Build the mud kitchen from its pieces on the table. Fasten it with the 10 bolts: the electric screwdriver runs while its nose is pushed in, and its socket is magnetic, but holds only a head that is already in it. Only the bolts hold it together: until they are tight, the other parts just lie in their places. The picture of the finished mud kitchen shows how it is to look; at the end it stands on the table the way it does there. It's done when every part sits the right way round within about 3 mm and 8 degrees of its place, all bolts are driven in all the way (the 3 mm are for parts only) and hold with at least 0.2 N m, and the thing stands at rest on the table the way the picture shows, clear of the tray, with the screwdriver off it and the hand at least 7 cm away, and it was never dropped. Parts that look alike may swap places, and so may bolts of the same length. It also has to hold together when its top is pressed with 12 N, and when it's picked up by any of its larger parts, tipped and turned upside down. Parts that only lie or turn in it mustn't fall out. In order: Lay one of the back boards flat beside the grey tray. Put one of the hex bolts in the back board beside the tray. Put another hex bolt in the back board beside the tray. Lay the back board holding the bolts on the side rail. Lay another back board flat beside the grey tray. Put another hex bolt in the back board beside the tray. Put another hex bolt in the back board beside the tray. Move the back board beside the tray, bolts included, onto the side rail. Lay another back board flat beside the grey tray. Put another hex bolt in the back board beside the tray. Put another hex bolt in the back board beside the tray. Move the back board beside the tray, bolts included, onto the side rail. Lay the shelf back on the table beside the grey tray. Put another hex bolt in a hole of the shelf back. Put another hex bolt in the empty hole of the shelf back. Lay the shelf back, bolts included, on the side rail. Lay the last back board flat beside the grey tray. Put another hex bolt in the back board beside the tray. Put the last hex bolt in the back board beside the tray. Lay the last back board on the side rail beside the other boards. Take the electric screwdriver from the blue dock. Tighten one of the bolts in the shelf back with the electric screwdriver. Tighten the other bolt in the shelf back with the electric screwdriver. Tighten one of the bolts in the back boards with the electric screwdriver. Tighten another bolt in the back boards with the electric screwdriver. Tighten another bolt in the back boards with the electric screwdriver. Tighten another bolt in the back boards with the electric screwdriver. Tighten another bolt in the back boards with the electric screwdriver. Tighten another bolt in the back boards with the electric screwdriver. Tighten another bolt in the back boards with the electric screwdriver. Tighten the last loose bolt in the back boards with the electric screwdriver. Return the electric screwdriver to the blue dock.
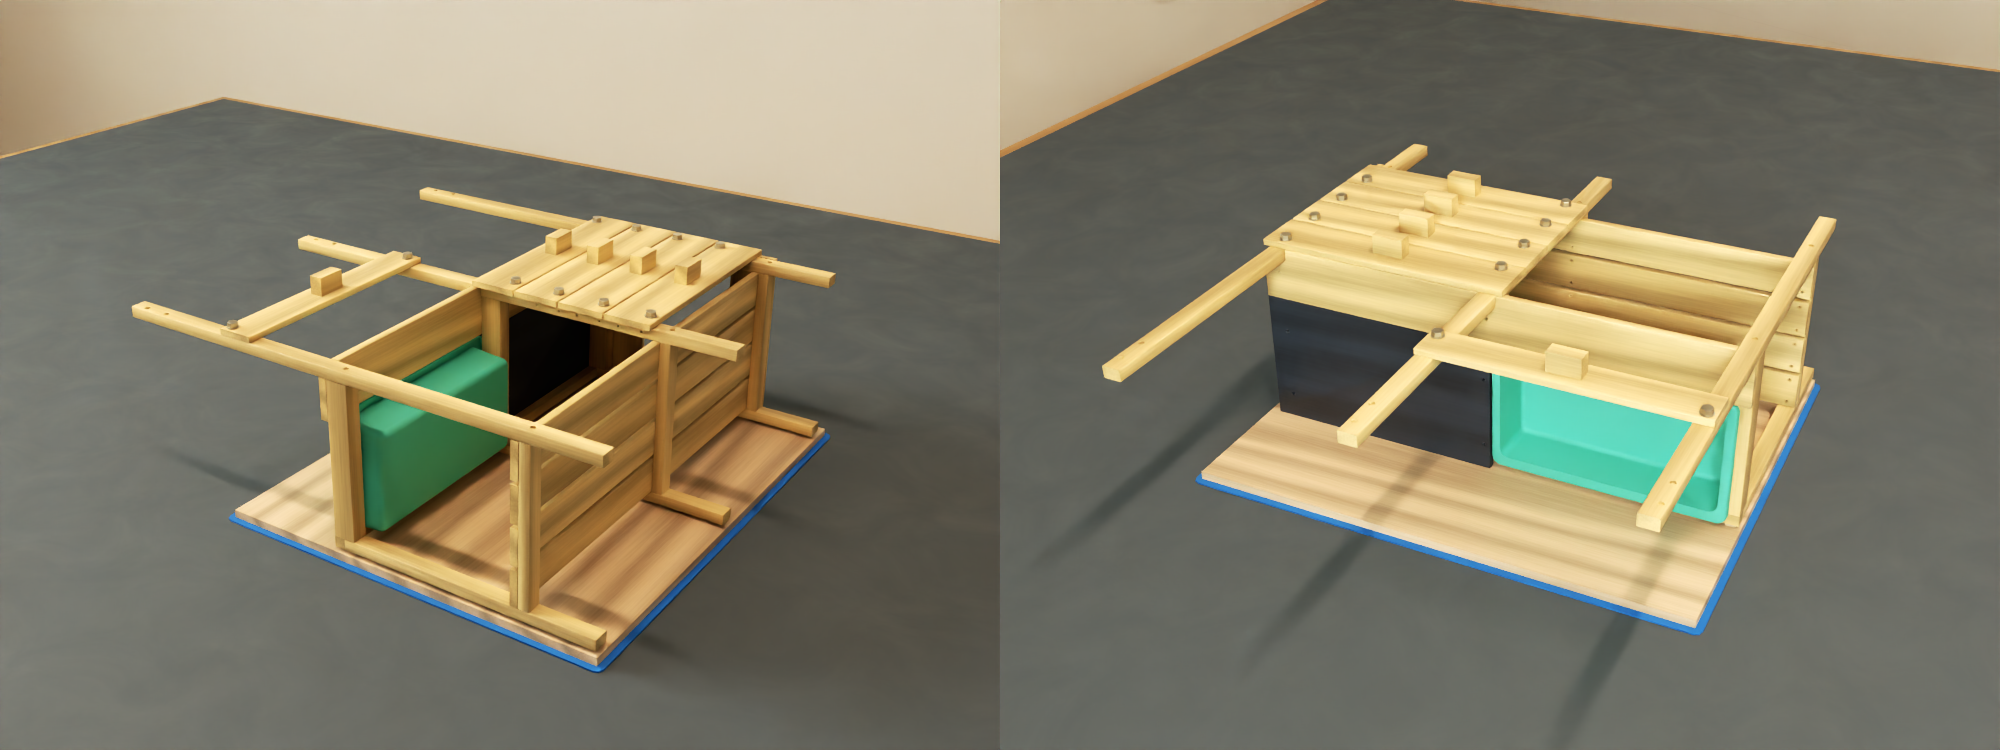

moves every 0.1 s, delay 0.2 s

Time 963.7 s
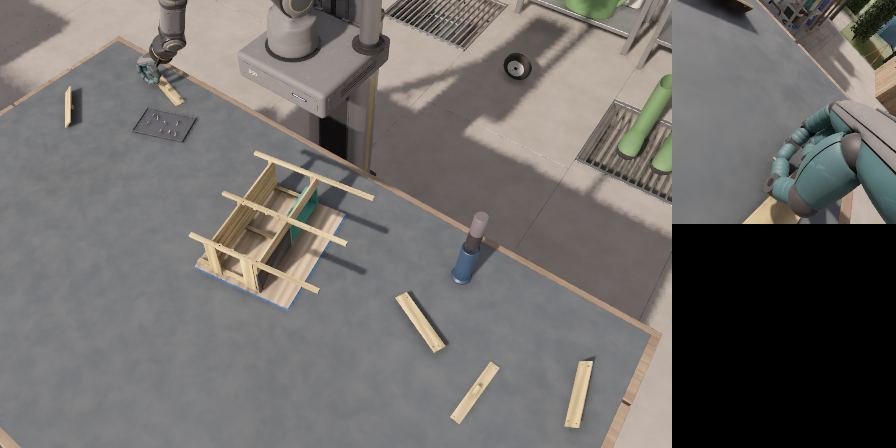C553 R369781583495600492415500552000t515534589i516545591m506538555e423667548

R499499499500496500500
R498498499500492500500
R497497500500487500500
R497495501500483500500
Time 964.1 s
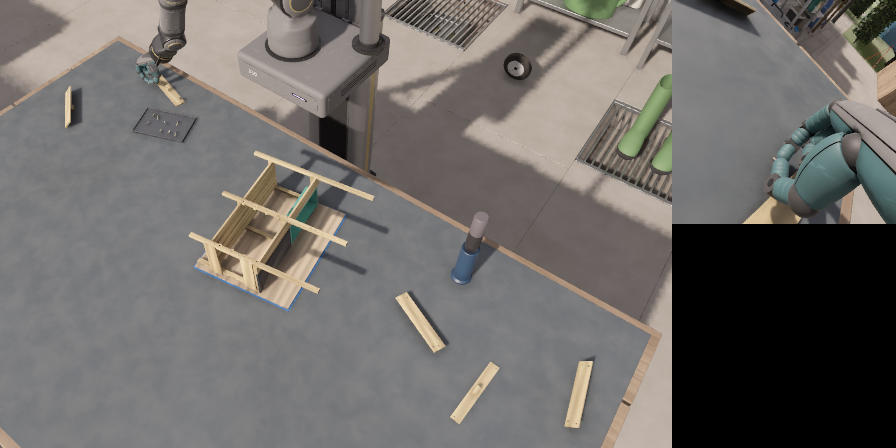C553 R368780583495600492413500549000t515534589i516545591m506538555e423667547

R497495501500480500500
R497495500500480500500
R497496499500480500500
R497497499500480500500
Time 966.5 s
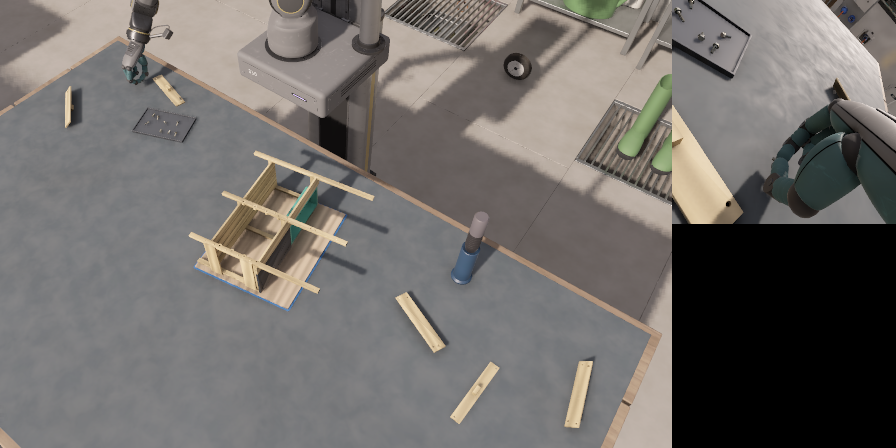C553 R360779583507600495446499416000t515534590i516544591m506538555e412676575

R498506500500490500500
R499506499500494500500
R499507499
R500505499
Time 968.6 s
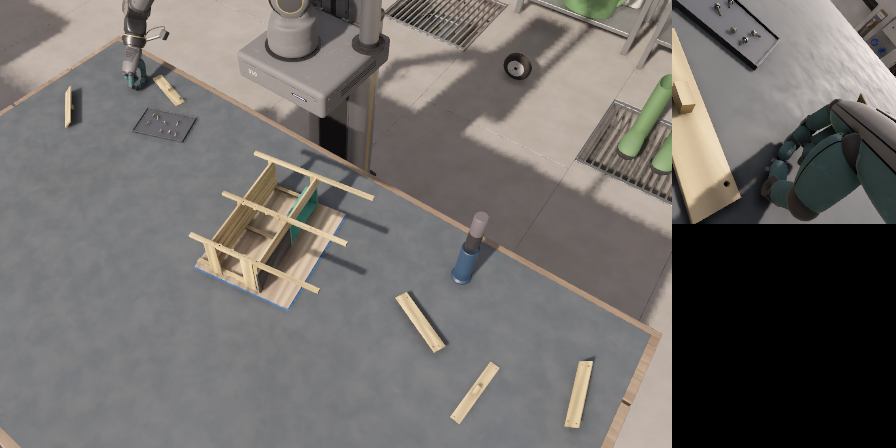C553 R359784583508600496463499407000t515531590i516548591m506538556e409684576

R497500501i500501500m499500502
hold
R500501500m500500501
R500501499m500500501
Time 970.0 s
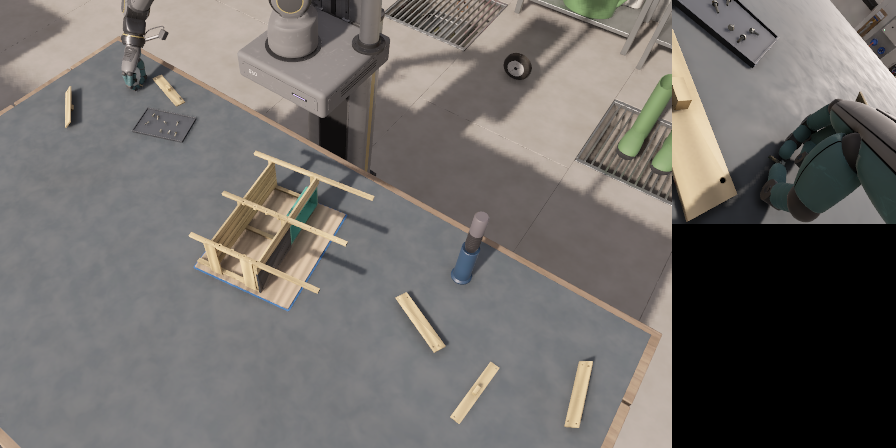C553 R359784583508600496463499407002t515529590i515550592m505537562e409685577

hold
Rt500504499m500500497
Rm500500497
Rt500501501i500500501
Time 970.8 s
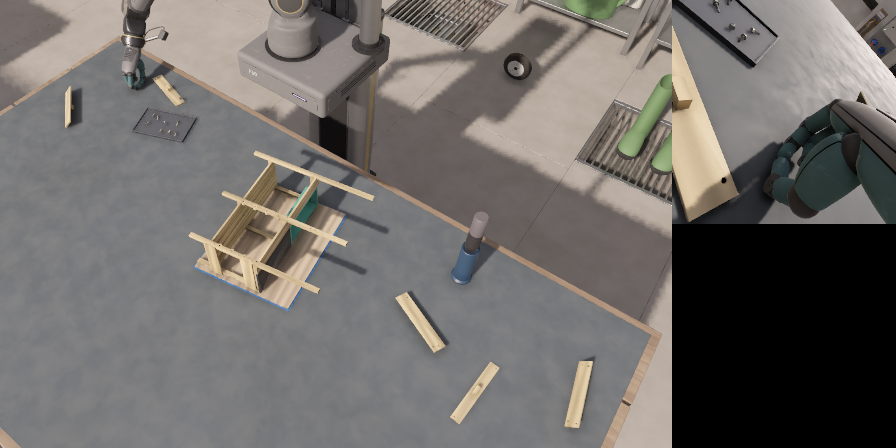C553 R359784583508600496463499407000t515534589i516545590m505537556e409685577

Rm500500501
Rt500502500
hold
R500499500
R501498499
R501496499i500498499m500501499
R500494499500499501500t500502499
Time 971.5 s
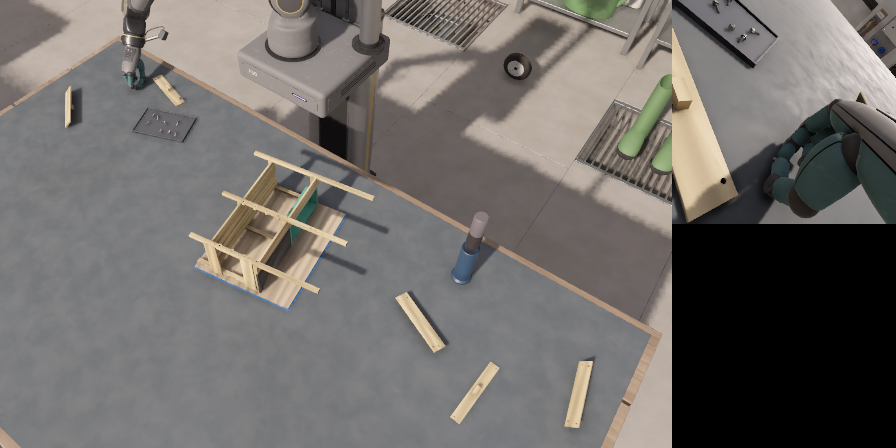C553 R359784583508600496463499407000t515534589i516545591m505537556e409685577

R501492501500496504500
R503492502499493506500
R505492502499489510500
R506492502498486512500
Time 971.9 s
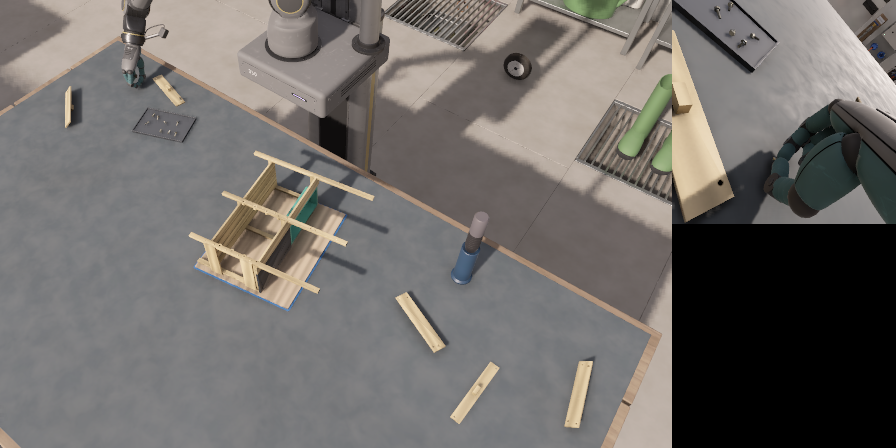C553 R359782583506600496466498406000t515534589i516545591m505538555e410683576

R507492501498485514500
R507493502498485514500
R507493502498485514500
R507493502498484513500
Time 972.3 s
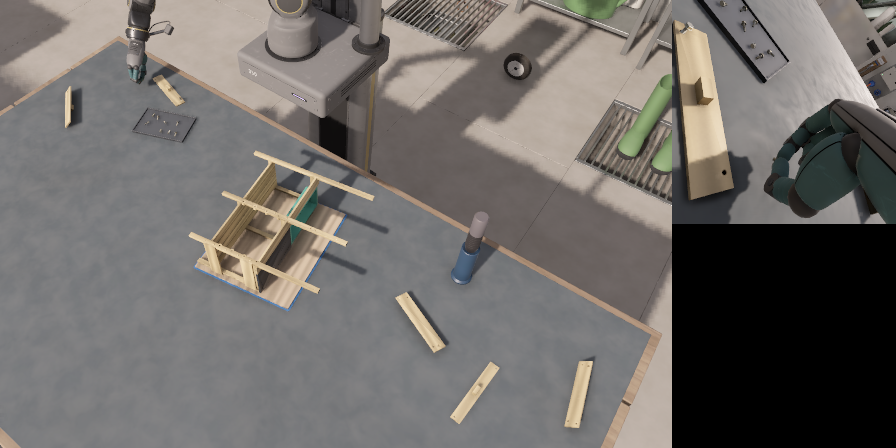C553 R360779584493600494481492402000t515534589i516545591m505538555e411680578

R507493501498484513500
R507493502499485514500
R507493502498485514500
R507493502498485514500
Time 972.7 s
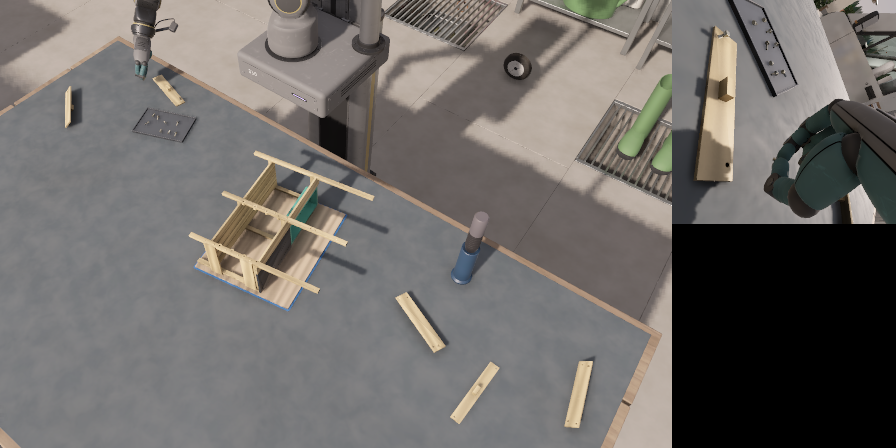C553 R363776584476596487505488401000t515534589i516545591m505538555e412677581

R507493502498484513500
R506493502498484514500
R506493502498484514500
R505494502498485514500
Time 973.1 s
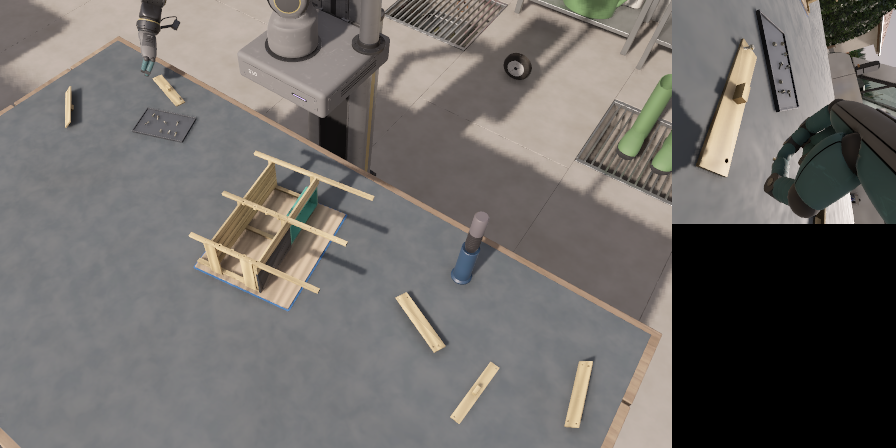C553 R365773585462590478526488404000t515534589i516545591m505538555e412676583

R505494502498485514500
R505494503498485514500
R506494503498485513500
R506495503499485513500
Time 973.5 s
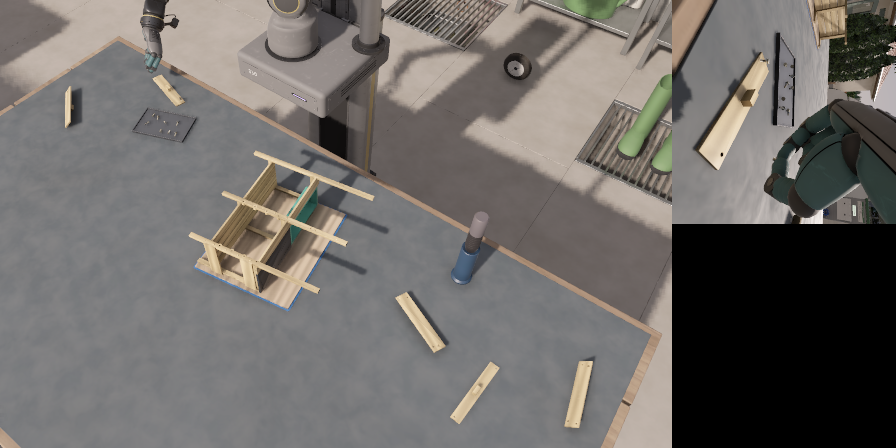C553 R366771585453582469544491410000t515534589i516545591m505538555e413675586

R505496502499488511500
R503497501499491508500
R502498500499495504500
hold
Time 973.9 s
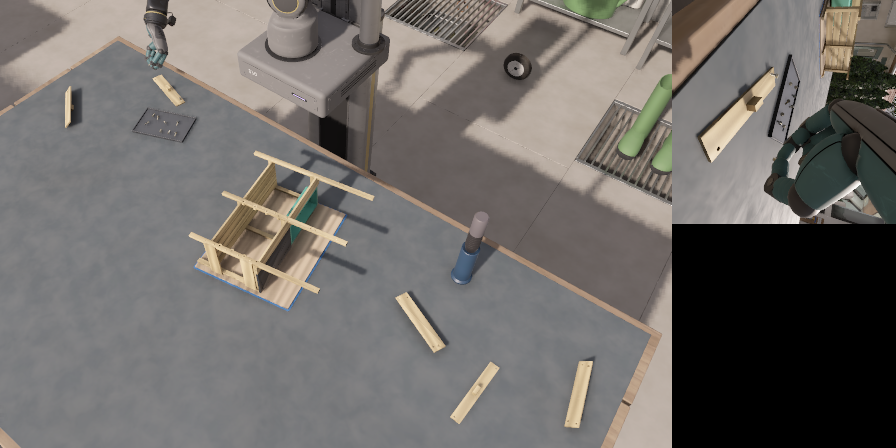C553 R368769586447573458560498420000t515534589i516545591m505538555e413676588

R500499499
hold
hold
hold
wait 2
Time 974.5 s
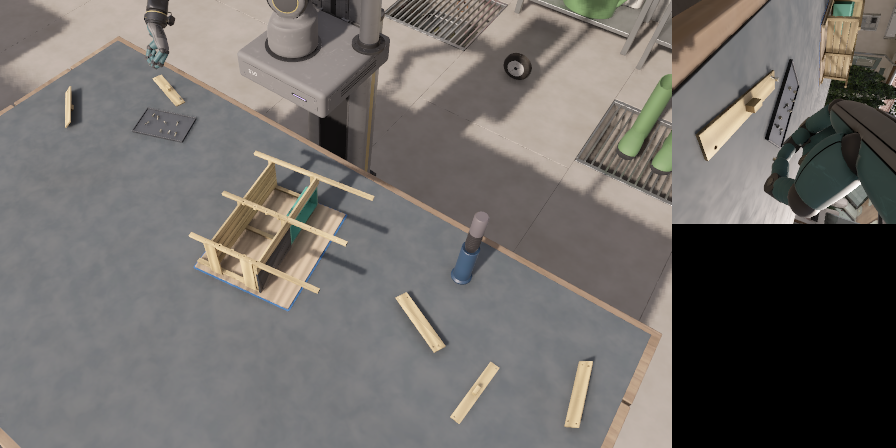C553 R369768586446571454564499423000t515534589i516545591m505538555e413676589

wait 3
R500501500
R501504500
R501510501
R500515502
R500519503
R499521503
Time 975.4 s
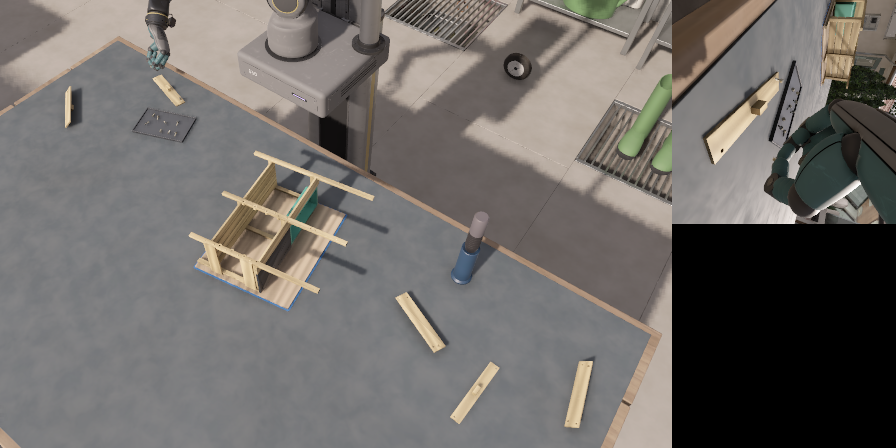C553 R369770587446571454564499423000t515534589i516545591m505538555e413677589

R499519503
R499516502
R499511501
hold
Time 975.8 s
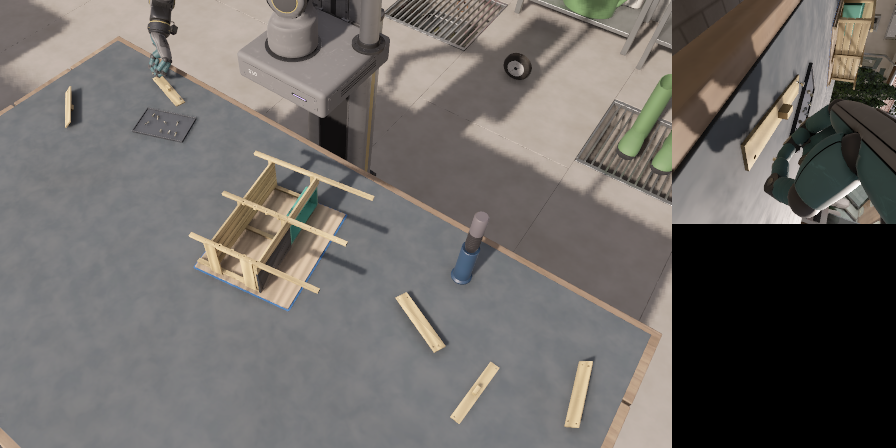C553 R368777588446571454564499423000t515534589i516545591m505538555e412683591

R500501500
Rt500501500
hold
hold
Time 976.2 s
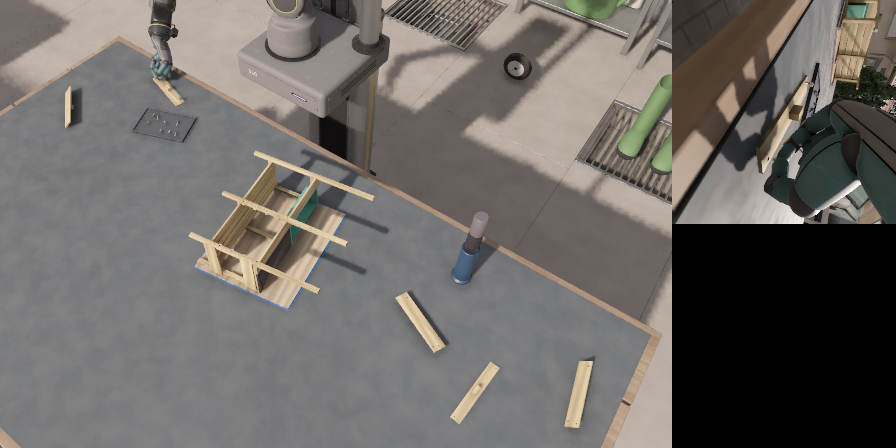C553 R368780588446571454564499423000t515534589i516545591m505538555e411686592

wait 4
R500500499
R499501499
R499502499
R499502499
R500502499
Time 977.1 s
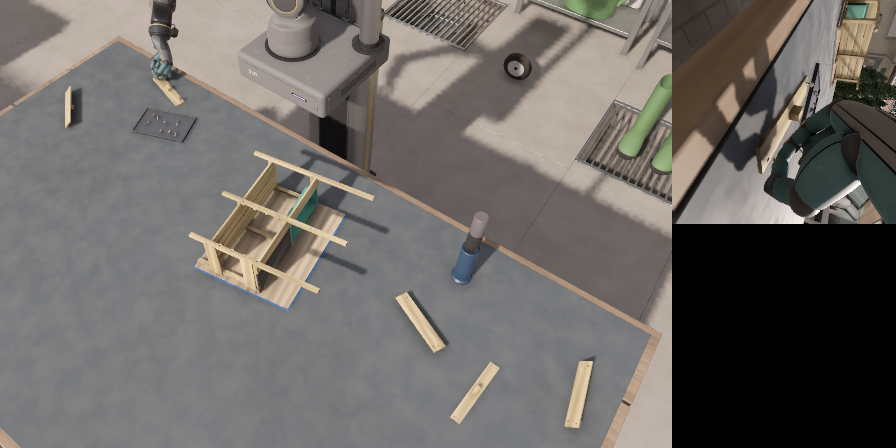C553 R368780588446571454564499423000t515534590i516545591m505538555e411686592

hold
hold
R499500498
hold
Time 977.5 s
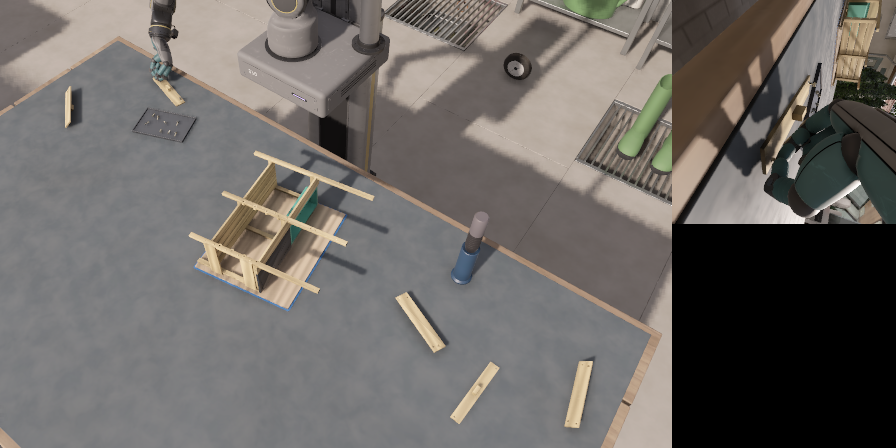C553 R368781588446571454564499423000t515534590i516545591m505538555e411686592

R499500498
hold
R500500499
R500500500
R501501501
R501500501
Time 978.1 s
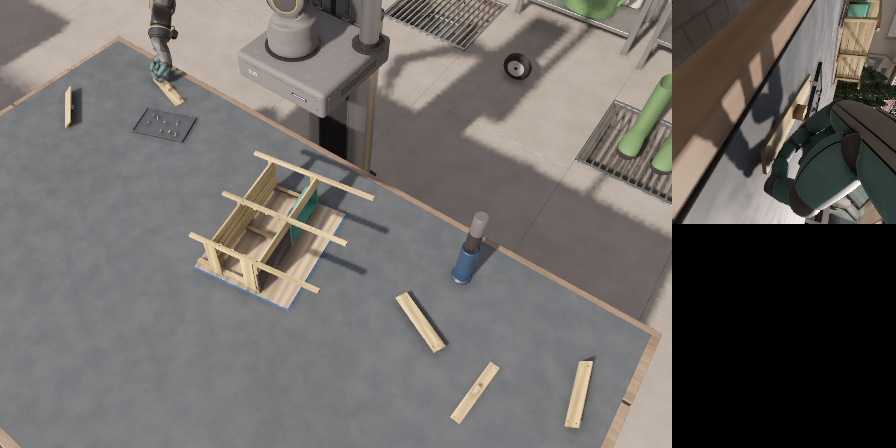C553 R368781587446571454564499423000t515534590i516545591m505538555e411687592

R501500501
Rt500502499
R500500499
R500500498
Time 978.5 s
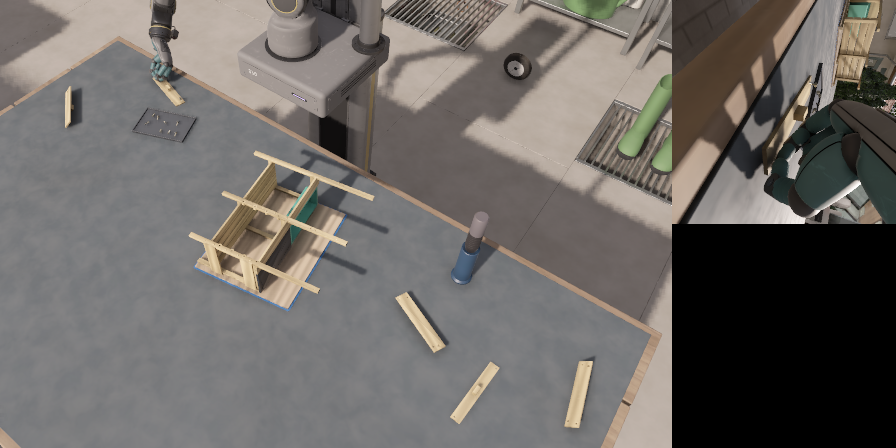C553 R368781588446571454564499423000t515534590i516545591m505538555e411687592

R499500497
hold
hold
R500500499
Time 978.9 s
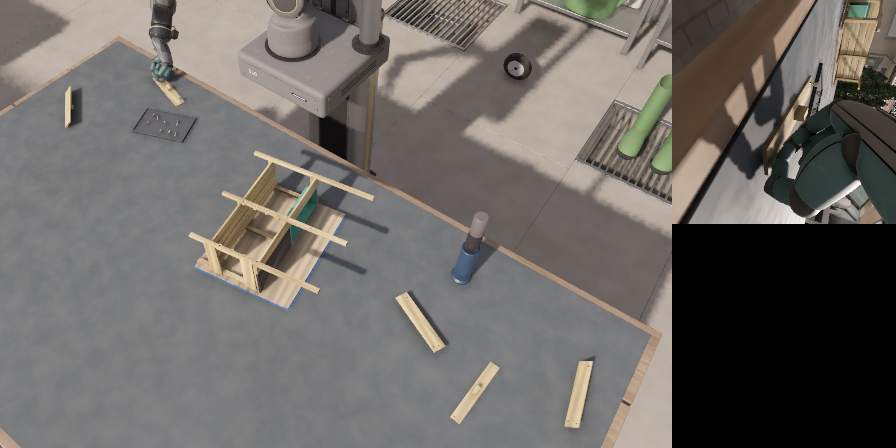C553 R368781588446571454564499423000t515534590i516545591m505538555e411687592

hold
hold
hold
R500500500
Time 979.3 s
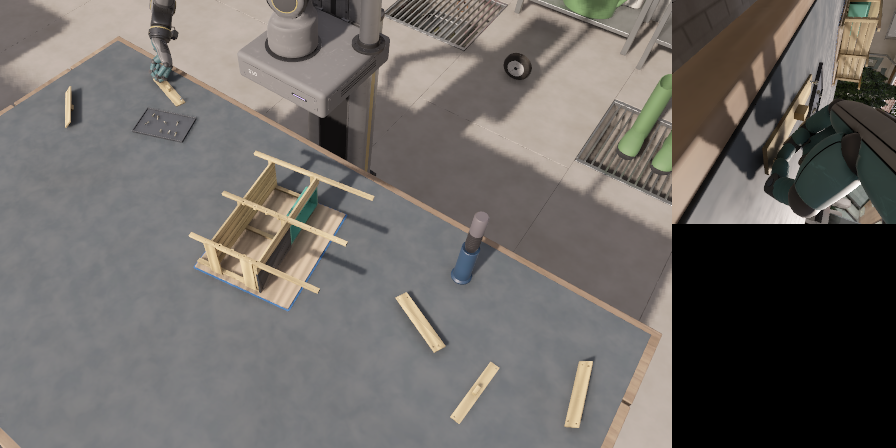C553 R368781587446571454564499423000t515534590i516545591m505538555e411687592

R500500501
hold
hold
R499500500
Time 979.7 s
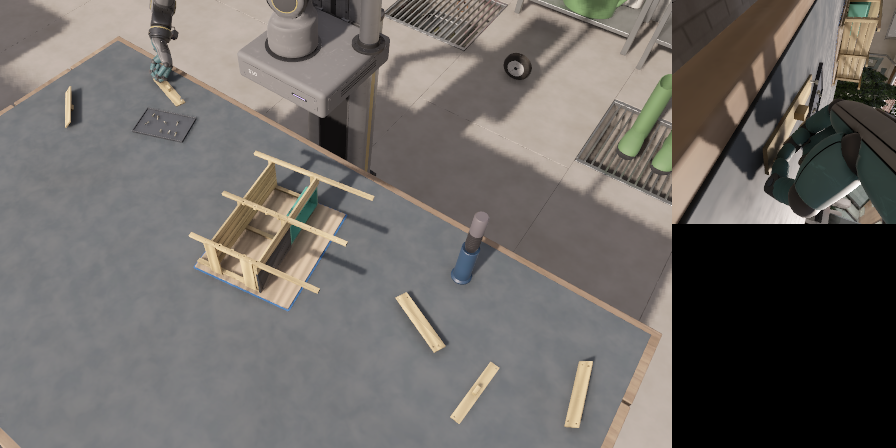C553 R368781587446571454564499423000t515534590i516545591m505538555e411687592

R499500499500500501500
R499500499498500504500
R500500499494500508500
R501500500491500511500
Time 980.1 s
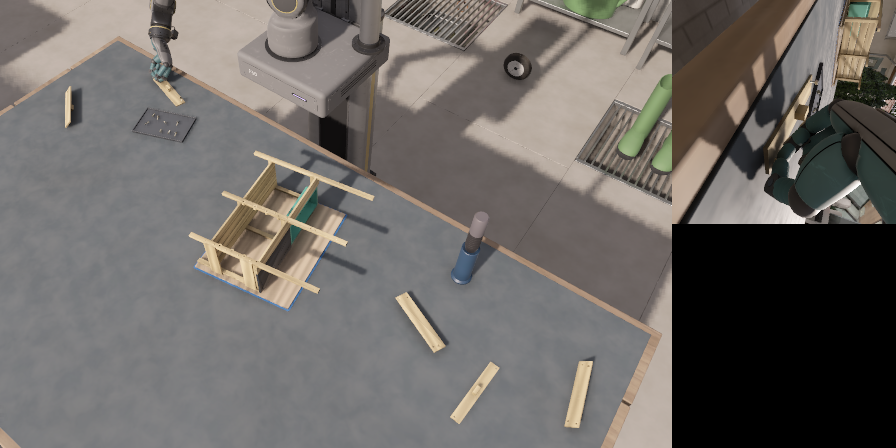C553 R368781588446571454564499423000t515534590i516545591m505538555e411687592

R501500501490500512500
R502500501490500513500
R501500501490500513500
R502501501491500513500
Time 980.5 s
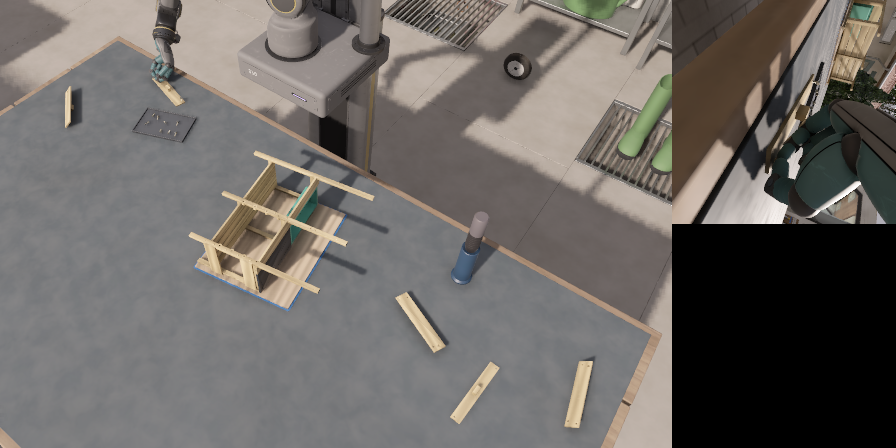C553 R368781588438559448564499423000t515534590i516545591m505538555e412689596

R501501501491500512500
R501501500493500509500
hold
hold
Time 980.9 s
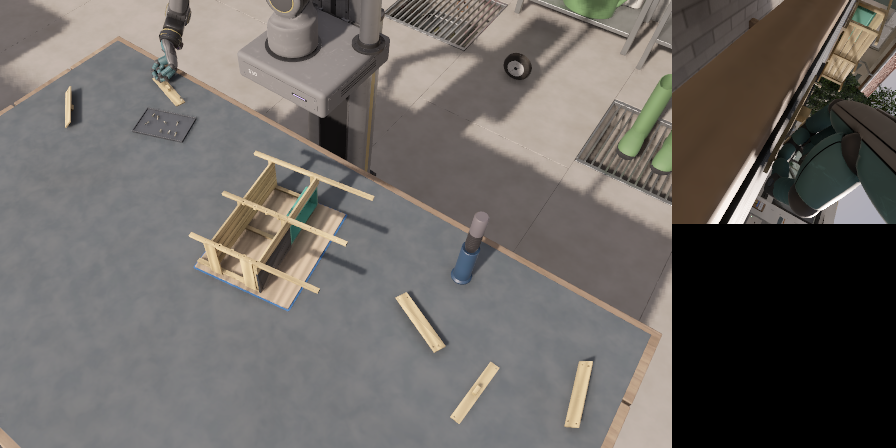C553 R368780588430542442564500423000t515534590i516545591m505538555e413694601

hold
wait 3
R501500499
Rt500501500i500499500
Rt500499500i500501500
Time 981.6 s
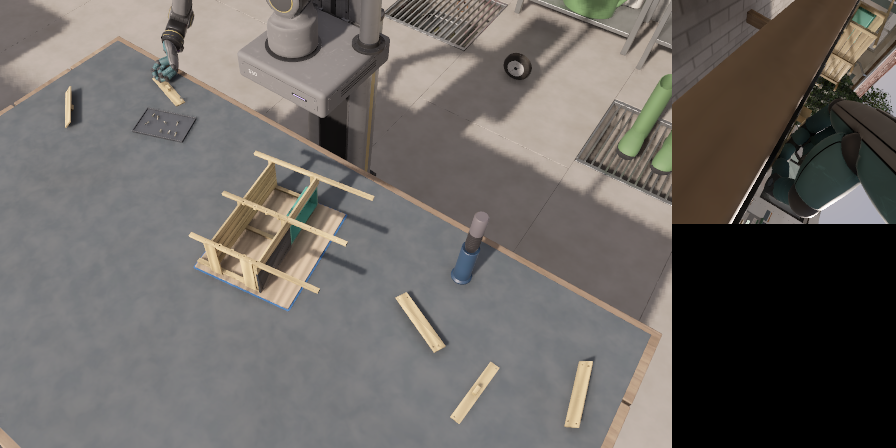C553 R368780588428537441564500423000t515534590i516545591m505538555e414696603

hold
R500500500t500498500i500502500
Rt500497500i500503500
Rt500498500
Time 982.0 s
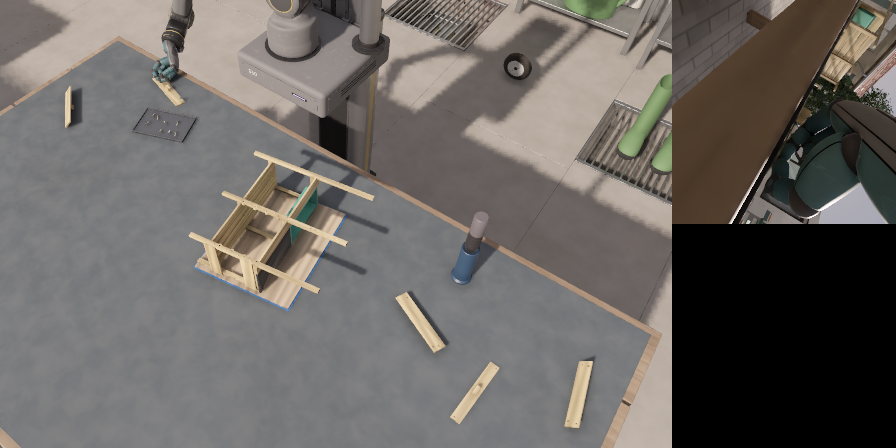C553 R369780588429537441564500423000t515534590i516546591m505538555e414696603

hold
Ri499501500
hold
hold
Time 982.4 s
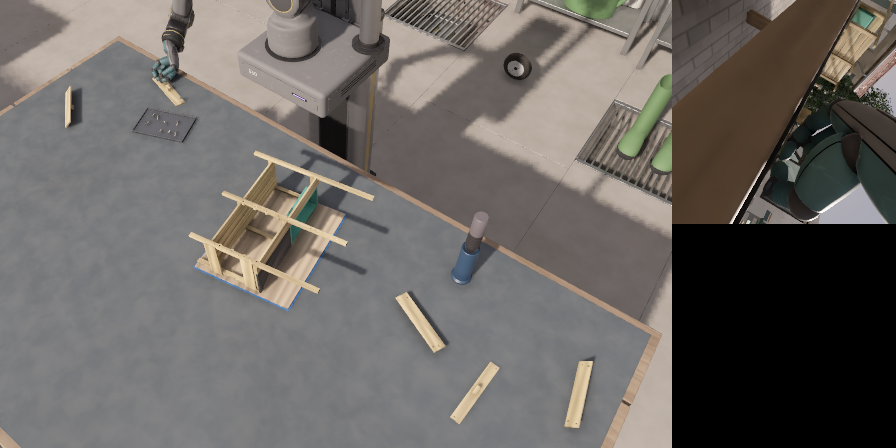C553 R369780588429537441564500423000t514532590i516548591m505538555e414696603

Rt500496500i499504500m500500502
Rt500495501i499505501m500499504
Rm500500503
Ri500501501
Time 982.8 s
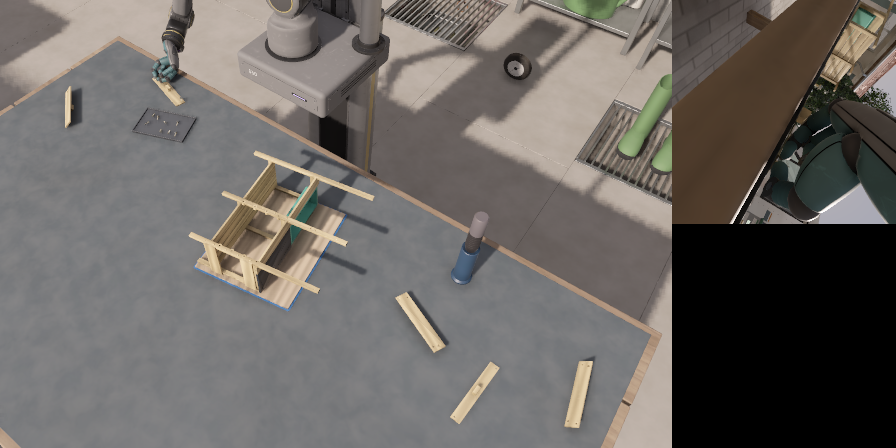C553 R369780588429537441564500423000t514531590i515549591m505538555e414696603

R500498500t501498500m500500504
R501496501498500502500m500500502
R502494503497500504500m500499503
R503494503497500504500
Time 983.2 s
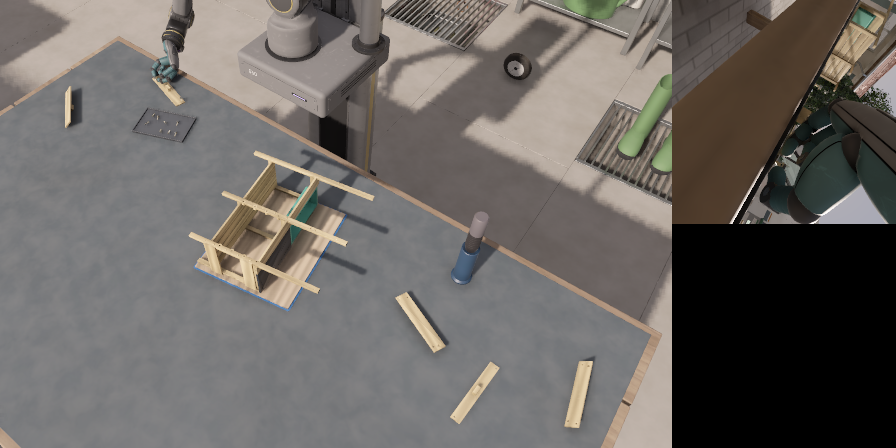C553 R369780588429537441564500423006t514527590i515553592m505537559e414696603

R502492501500500500500
R500489499505500494500
R498485497509500489500
R498484495511500486500
